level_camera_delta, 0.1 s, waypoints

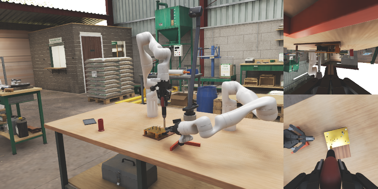R 127 310 1412, -1 100 -2, -51 1 86, 35. L 138 451 1295, -48 29 83, -86 0 -51, 0. Camera 1297, -1 18 98, 100 5 0

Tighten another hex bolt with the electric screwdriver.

R500502500501500499490 L500500501500500499500
